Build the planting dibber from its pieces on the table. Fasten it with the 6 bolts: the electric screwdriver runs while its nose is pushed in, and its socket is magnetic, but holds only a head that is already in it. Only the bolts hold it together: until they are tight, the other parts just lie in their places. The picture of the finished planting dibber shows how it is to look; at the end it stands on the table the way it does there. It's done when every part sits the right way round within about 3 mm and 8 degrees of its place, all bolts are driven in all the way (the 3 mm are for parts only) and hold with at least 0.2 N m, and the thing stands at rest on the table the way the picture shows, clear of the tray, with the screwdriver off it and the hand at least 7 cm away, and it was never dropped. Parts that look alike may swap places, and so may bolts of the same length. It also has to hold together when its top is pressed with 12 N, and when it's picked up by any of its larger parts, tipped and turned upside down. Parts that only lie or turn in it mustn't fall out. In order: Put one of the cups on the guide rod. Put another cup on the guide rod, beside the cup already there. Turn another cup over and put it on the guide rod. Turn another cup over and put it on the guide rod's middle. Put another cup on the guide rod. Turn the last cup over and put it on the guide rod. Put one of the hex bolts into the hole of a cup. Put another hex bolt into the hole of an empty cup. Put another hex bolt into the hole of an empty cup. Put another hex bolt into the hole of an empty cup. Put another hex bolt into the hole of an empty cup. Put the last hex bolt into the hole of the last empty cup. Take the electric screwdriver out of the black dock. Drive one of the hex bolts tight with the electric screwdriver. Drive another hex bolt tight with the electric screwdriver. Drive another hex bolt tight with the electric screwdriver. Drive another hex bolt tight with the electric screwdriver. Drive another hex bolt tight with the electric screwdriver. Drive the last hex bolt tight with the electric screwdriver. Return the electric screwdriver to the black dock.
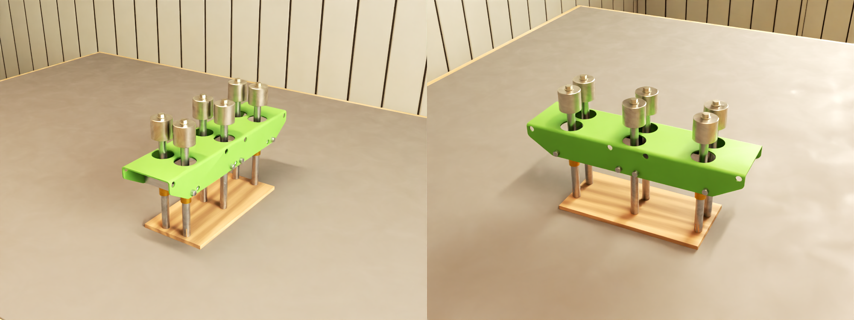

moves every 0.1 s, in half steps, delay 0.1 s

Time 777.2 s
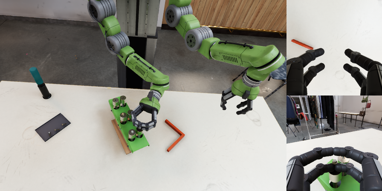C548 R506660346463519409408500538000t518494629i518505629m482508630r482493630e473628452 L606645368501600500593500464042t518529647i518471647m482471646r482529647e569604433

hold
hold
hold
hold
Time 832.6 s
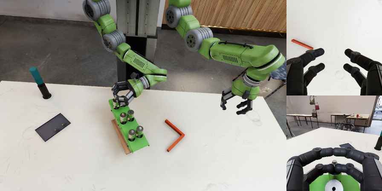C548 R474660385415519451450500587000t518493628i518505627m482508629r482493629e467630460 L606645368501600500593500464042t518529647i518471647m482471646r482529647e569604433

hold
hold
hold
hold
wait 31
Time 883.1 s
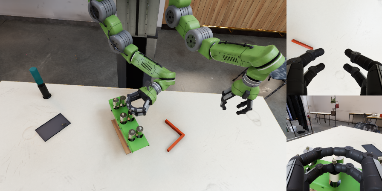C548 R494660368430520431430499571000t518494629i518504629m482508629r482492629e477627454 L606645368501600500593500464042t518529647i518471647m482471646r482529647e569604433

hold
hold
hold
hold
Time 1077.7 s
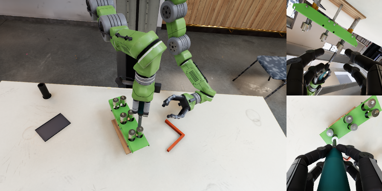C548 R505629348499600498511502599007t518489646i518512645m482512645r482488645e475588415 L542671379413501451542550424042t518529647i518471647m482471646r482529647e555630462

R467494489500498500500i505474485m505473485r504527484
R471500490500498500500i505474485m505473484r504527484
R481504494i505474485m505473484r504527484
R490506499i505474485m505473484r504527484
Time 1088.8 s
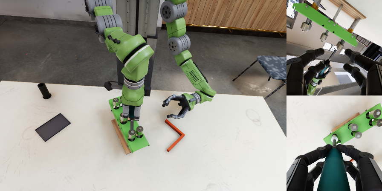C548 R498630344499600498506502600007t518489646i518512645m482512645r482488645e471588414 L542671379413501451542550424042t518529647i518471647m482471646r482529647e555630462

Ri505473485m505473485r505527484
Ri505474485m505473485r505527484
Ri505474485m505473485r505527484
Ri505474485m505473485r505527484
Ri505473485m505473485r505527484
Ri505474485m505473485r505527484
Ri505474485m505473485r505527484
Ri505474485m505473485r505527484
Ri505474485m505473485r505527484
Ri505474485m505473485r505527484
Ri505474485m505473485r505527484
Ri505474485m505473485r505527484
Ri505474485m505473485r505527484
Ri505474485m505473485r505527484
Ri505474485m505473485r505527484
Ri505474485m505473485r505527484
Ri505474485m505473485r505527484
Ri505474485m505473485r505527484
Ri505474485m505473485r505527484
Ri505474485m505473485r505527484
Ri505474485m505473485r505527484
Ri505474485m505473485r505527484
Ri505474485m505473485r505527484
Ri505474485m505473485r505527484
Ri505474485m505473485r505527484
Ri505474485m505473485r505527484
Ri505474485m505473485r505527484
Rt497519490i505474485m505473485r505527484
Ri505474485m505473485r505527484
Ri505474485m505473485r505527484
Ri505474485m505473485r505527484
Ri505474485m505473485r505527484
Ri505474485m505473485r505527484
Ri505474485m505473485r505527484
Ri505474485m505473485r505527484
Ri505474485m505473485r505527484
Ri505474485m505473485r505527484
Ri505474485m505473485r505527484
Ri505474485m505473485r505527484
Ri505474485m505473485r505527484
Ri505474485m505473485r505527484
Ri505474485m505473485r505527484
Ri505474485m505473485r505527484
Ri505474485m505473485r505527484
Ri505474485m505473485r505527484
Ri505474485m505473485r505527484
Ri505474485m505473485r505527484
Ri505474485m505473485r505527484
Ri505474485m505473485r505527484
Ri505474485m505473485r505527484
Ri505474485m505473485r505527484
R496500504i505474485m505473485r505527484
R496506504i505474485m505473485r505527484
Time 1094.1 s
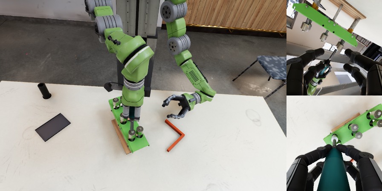C548 R498631344499600498505502600007t518489646i518512645m482512645r482488645e471588414 L542671379413501451542550424042t518529647i518471647m482471646r482529647e555630462

R498508502i505474485m505473485r505527484
R498506502i505474485m505473485r505527484
R498504504i505474485m505473485r505527484
R498502504i505474485m505473485r505527484
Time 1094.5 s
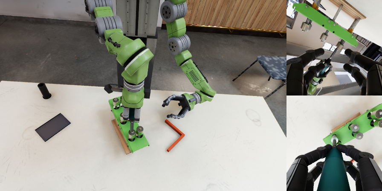C548 R498633344499600498505502600007t518489646i518512645m482512645r482488645e471590414 L542671379413501451542550424042t518529647i518471647m482471646r482529647e555630462

R500500504i505474485m505473485r505527484
R502498502i505474485m505473485r505527484
R502498502i505474485m505473485r505527484
R504498500i505474485m505473485r505527484
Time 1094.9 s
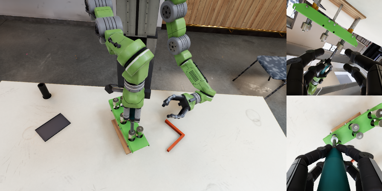C548 R499633344499600498505502600007t518489646i518512645m482512645r482488645e471590414 L541671379413501451542550424042t518529647i518471647m482471646r482529647e555630462

Ri505474485m505473485r505527484
Ri505474485m505473485r505527484
Ri505474485m505473485r505527484
R498498502i505474485m505473485r505527484
R496498504i505474485m505473485r505527484
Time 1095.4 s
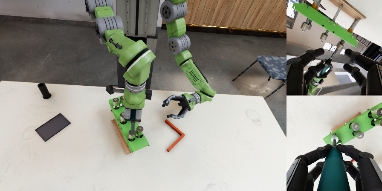C548 R499633344499600498505502600007t518489646i518512645m482512645r482488645e472590414 L541671379413501451542550424042t518529647i518471647m482471646r482529647e555630462

Ri505474485m505473485r505527484
R495498506i505474485m505473485r505527484
R493498507i505474485m505473485r505527484
R493498507i505474485m505473485r505527484
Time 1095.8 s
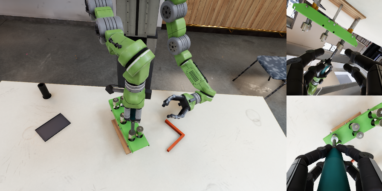C548 R499633344499600498505502600007t518489646i518512645m482512645r482488645e471590414 L542671379413501451542550424042t518529647i518471647m482471646r482529647e555630462

Ri505474485m505473485r505527484
R494494502i505474485m505473485r505527484
R496492502i505474485m505473485r505527484
R498492502i505474485m505473485r505527484
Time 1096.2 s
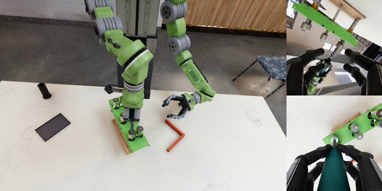C548 R498634344499600498505502600007t518489646i518512645m482512645r482488645e471591415 L542671379413501451542550425042t518529647i518471647m482471646r482529647e555630462

R500494502i505474485m505473485r505527484
Ri505474485m505473485r505527484
R498498502i505474485m505473485r505527484
Ri505474485m505473485r505527484
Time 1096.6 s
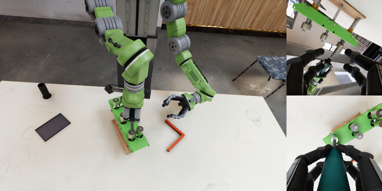C548 R498633344499600498505502600007t518489646i518512645m482512645r482488645e471590414 L542671379413501451542550424042t518529647i518471647m482471646r482529647e555630462

Ri505474485m505473485r505527484
Ri505474485m505473485r505527484
Ri505474485m505473485r505527484
Ri505474485m505473485r505527484
Ri505474485m505473485r505527484
Ri505474485m505473485r505527484
Ri505474485m505473485r505527484
Ri505474485m505473485r505527484
Ri505474485m505473485r505527484
Ri505474485m505473485r505527484
Ri505474485m505473485r505527484
Ri505474485m505473485r505527484
Ri505474485m505473485r505527484
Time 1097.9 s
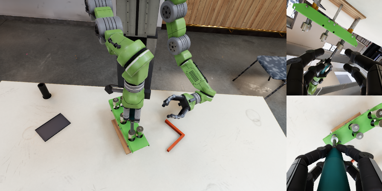C548 R498633344499600498505502600007t518489646i518512645m482512645r482488645e471590414 L542671379413501451542550424042t518529647i518471647m482471646r482529647e555630462

Ri505474485m505473485r505527484
Ri505474485m505473485r505527484
Ri505474485m505473485r505527484
Ri505474485m505473485r505527484
Ri505474485m505473485r505527484
Ri505474485m505473485r505527484
Ri505474485m505473485r505527484
Ri505474485m505473485r505527484
Ri505474485m505473485r505527484
Ri505474485m505473485r505527484
Ri505474485m505473485r505527484
Ri505474485m505473485r505527484
Ri505474485m505473485r505527484
Ri505474485m505473485r505527484
Ri505474485m505473485r505527484
Ri505474485m505473485r505527484
Ri505474485m505473485r505527484
Ri505474485m505473485r505527484
Ri505474485m505473485r504527484
Ri505474485m505473485r504527484
Ri505474485m505473485r504527484
Ri505474485m505473485r504527484
Ri505474485m505473485r504527484
Ri505474485m505473485r504527484
Ri505474485m505473485r504527484
Ri505474485m505473485r504527484
Ri505474485m505473485r504527484
Rt498519490i505474485m505473485r504527484
Ri505474485m505473485r504527484
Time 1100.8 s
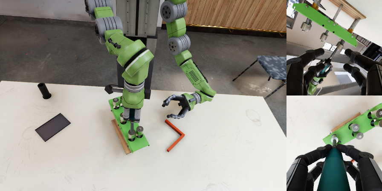C548 R498633344499600498505502600007t518489646i518512645m482512645r482488645e471590414 L542671379413501451542550424042t518529647i518471647m482471646r482529647e555630462

Ri505474485m505473485r504527484
Ri505474485m505473485r504527484
Ri505474485m505473485r504527484
R496498502i505474485m505473485r504527484
Ri505474485m505473485r504527484
Ri505474485m505473485r504527484
Ri505474485m505473485r504527484
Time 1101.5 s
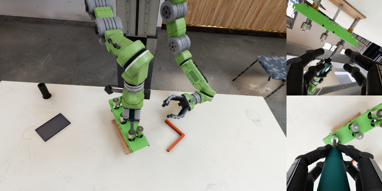C548 R498634344499600498505502600007t519489646i518512645m482512645r482488645e471590414 L542671379413501451542550424042t518529647i518471647m482471646r482529647e555630462

R498498504i505474485m505473485r504527484
R500498504i505474485m505473485r504527484
Ri505474485m505473485r504527484
Ri505474485m505473485r504527484
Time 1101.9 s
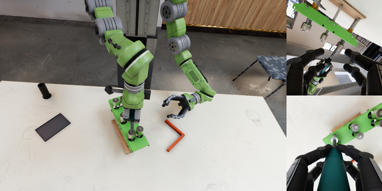C548 R499634344499600498505502600007t519489646i518512645m482512645r482488645e471590414 L542671379413501451542550424042t518529647i518471647m482471646r482529647e555630462

Ri505474485m505473485r505527484
R496496502i505474485m505473485r505527484
Ri505474485m505473485r505527484
Ri505474485m505473485r505527484
R498498502i505474485m505473485r505527484
Ri505474485m505473485r505527484
R498498504i505474485m505473485r505527484
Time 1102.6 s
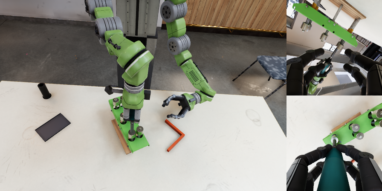C548 R498634344499600498505502600007t519489646i518512645m482512645r482488645e471590414 L542671379413501451542550424042t518529647i518471647m482471646r482529647e555630462

Ri505474485m505473485r505527484
Ri505474485m505473485r505527484
Ri505474485m505473485r505527484
Ri505474485m505473485r505527484
Ri505474485m505473485r505527484
Ri505474485m505473485r505527484
Ri505474485m505473485r505527484
Ri505474485m505473485r505527484
Ri505474485m505473485r505527484
Ri505474485m505473485r505527484
Ri505474485m505473485r505527484
Ri505474485m505473485r505527484
Ri505474485m505473485r505527484
Ri505474485m505473485r505527484
Ri505474485m505473485r505527484
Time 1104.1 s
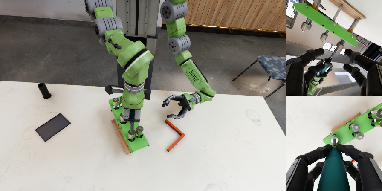C548 R498634344499600498505502600007t519489646i518512645m482512645r482488645e471591414 L542671379413501451542550424042t518529647i518471647m482471646r482529647e555630462

Ri505474485m505473485r505527484
Rt497519490i505474485m505473485r505527484
Ri505474485m505473485r505527484
Ri505474485m505473485r505527484
Ri505474485m505473485r505527484
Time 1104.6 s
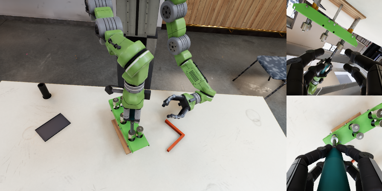C548 R498634344499600498505502600007t519489646i518512645m482512645r482488645e471591414 L542671379413501451542550424042t518529647i518471647m482471646r482529647e555630462

Ri505474485m505473485r505527484
Ri505474485m505473485r505527484
Ri505474485m505473485r505527484
Ri505474485m505473485r505527484
Ri505474485m505473485r505527484
Ri505474485m505473485r505527484
Ri505474485m505473485r505527484
Ri505474485m505473485r505527484
Ri505474485m505473485r505527484
Ri505474485m505473485r505527484
Ri505474485m505473485r505527484
Ri505474485m505473485r505527484
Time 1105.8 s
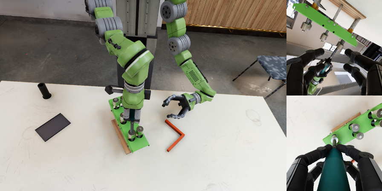C548 R498634344499600498505502600007t519489646i518512645m482512645r482488645e471591414 L542671379413501451542550424042t518529647i518471647m482471646r482529647e555630462

Ri505474485m505473485r505527484
Ri505474485m505473485r505527484
Ri505474485m505473485r505527484
Ri505474485m505473485r505527484
Ri505474485m505473485r505527484
Ri505474485m505473485r505527484
Ri505474485m505473485r505527484
Ri505474485m505473485r505527484
Ri505474485m505473485r505527484
R498500502i505474485m505473485r505527484
R498504502i505474485m505473485r505527484
R496508504i505474485m505473485r505527484
R496512502i505474485m505473485r505527484
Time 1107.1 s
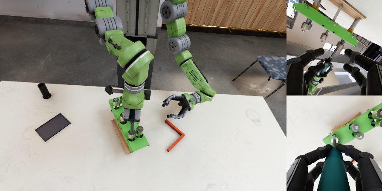C548 R498634344499600498505502600007t519489646i518512645m482512645r482489645e471591414 L541671379413501451542550424042t518529647i518471647m482471646r482529647e555630462

R496514502i505474485m505473485r505527484
R496514502i505474486m505473485r505527485
Ri505474486m505473485r505527485
R496512502i505474485m505473485r505526485
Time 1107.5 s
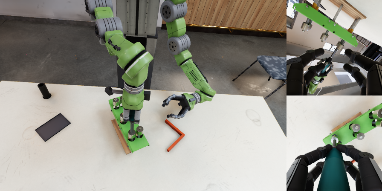C548 R498635344499600498505502600007t518489646i518512645m482512645r482489645e471591414 L541671379413501451542550424042t518529647i518471647m482471646r482529647e555630462

Ri505474485m505473485r505527484
R496512502i505474486m505473485r505527485
R496514502i505474486m505473485r505526485
Ri505474485m505473485r505526485
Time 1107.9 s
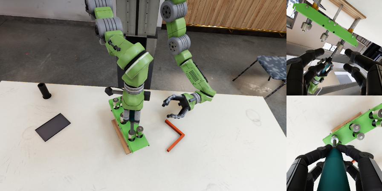C548 R498636344499600498505502600007t518489646i518512645m482512645r482489645e471591414 L541671379413501451542550424042t518529647i518471647m482471646r482529647e555630462

Ri505473485m505473485r505526485
R496514502i505474485m505473485r505526485
R496514504i505474486m505473485r505526485
R496516504i505474485m505473485r505526485
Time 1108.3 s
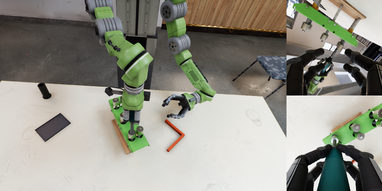C548 R498636344499600498505502600007t518489646i518512645m482512645r482489645e471591414 L541671379413501451542550424042t518529647i518471647m482471646r482529647e555630462

Ri505474485m505473485r505526485
R496514504i505473485m505473485r505526485
Ri505474486m505473485r505526485
Ri505474486m505473485r505526485
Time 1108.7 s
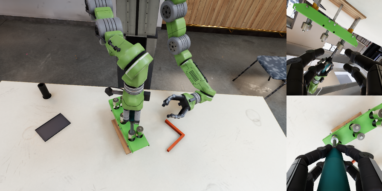C548 R498636344499600498505502600007t518489646i518512645m482512645r482489645e471592414 L542671379413501451542550424042t518529647i518471647m482471646r482529647e555630462

Ri505474486m505473485r505526485
R496514504i505474485m505473485r505526485
Ri505474486m505473485r505526485
Ri505474486m505473485r505526485
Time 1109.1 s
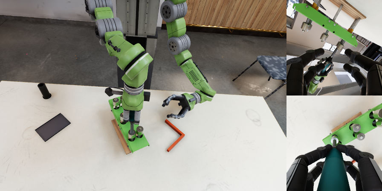C548 R498636344499600498505502600007t518489646i518512645m482512645r482489645e471592414 L542671379413501451542550424042t518529647i518471647m482471646r482529647e555630462

R496514502i505474486m505473485r505526485
R496514504i505474486m505473485r505526485
Ri505474485m505473485r505526485
Ri505474486m505473485r505526485
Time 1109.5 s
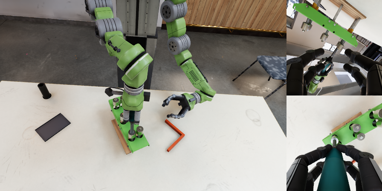C548 R498637344499600498505502600007t518489646i518512645m482512645r482489645e471592414 L542671379413501451542550424042t518529647i518471647m482471646r482529647e555630462

R496514502i505474486m505473485r505526485
Ri505474486m505473485r505526485
R496514504i505474486m505473485r505526485
Ri505474486m505473485r505526485
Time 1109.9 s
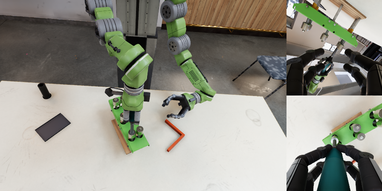C548 R498637344499600498505502600007t518489646i518512645m482512645r482489645e471592414 L542671379413501451542550424042t518529647i518471647m482471646r482529647e555630462

R496514504i505474486m505472485r505526485
Ri505474486m505473485r505526485
Ri505474486m505473485r505526485
Ri505474486m505473485r505526485
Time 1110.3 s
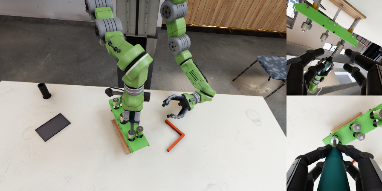C548 R498637344499600498505502600007t518489646i518512645m482512645r482489645e471592414 L541671379413501451542550424042t518529647i518471647m482471646r482529647e555630462

Ri505474486m505473485r505526485
Ri505474486m505473485r505526485
Ri505474486m505473485r505526485
Ri505474486m505473485r505526485
Ri505474486m505473485r505526485
Ri505474486m505473485r505526485
Ri505474486m505473485r505526485
Ri505474486m505473485r505526485
Ri505474486m505473485r505526485
Ri505474485m505473484r505526485
Ri505474485m505473484r505526485
Ri505474486m505473485r505526485
Ri505474486m505473485r505526485
Ri505474486m505473485r505526485
Ri505474486m505473485r505526486
Ri505474486m505473485r505526486
Ri505474486m505473485r505526486
Ri505474486m505473485r505526485
Ri505474486m505473485r505526485
Ri505474486m505473485r505526486
Ri505474486m505473485r505526486
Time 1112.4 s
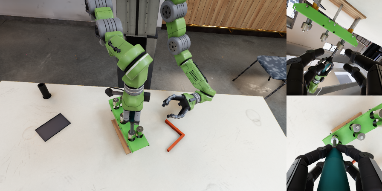C548 R498637344499600498505502600007t518489646i518512645m482512645r482489645e471592414 L542671379413501451542550424042t518529647i518471647m482471646r482529647e555630462

Ri505474486m505473485r505526486
Ri505474486m505473485r504526486
Ri505474486m504473485r504526486
Ri505474486m504473485r504526486
Ri505474486m504473485r504526486
Ri505474486m504473485r504526486
Ri505474486m504473485r504526486
Rt498519490i504474486m504473485r504526486
Ri504474486m504473485r504526486
Ri504474486m504473485r504526486
Ri504474486m504473485r504526486
Ri504474486m504473485r504526486
Ri504474486m504473485r504526486
Ri504474486m504473485r504526486
Ri505474486m504473485r504526486
Ri505474486m504473485r504526486
Ri505474486m504473485r504526486
Ri505474486m504473485r504526486
Ri505474486m504473485r504526486
Ri505474486m504473485r504526486
Ri505474486m504473485r504526486
Ri505474486m505473485r504526486
Ri505474486m505473485r505526486
Ri505474486m505473485r505526486
R496506504i505474486m505473485r505526486
R496498504i505474486m505473485r505526486
R494486502i505474486m505473485r505526485
R494478504i505474486m505473485r505526485
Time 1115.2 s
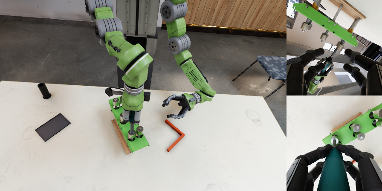C548 R498636344499600498505502600007t519489646i518512645m482512645r482489645e471592414 L542671379413501451542550424042t518529647i518471647m482471646r482529647e555630462

R494470504i505474486m505473485r505526485
R496462504i505474486m505473485r505526485
R497472506i505474486m505473485r505526485
R498480504i505474486m505473485r505526485
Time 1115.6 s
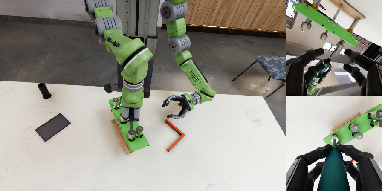C548 R498631344500600498505502600007t519489646i518512645m482512645r482488645e471589414 L542671379413501451542550425042t518529647i518471647m482471646r482529647e555630462

R500488502i505474486m505473485r505526485
Ri505474486m505473485r505526485
Ri505474486m505473485r505526485
Ri505474486m505473485r505526485
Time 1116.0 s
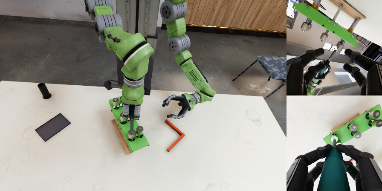C548 R498629344499600498505502600007t519489646i518512645m482512645r482488645e471588414 L542671379413501451542550424042t518529647i518471647m482471646r482529647e555630462

Ri505474486m505473485r505526485
Ri505474486m505473485r505526485
Ri505474486m505473485r505526485
Ri505474486m505473485r505526485
